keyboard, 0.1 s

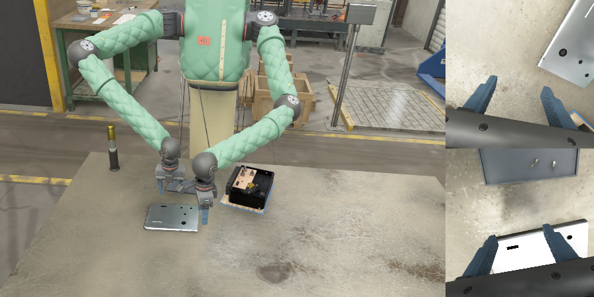R -161 983 1282, 1 100 0, 100 -1 -1, 70. L -22 909 1066, -1 100 1, -21 -1 98, 68. Base. Camera 1041, 3 51 86, 100 -5 0

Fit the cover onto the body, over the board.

L> a7 f6 e8
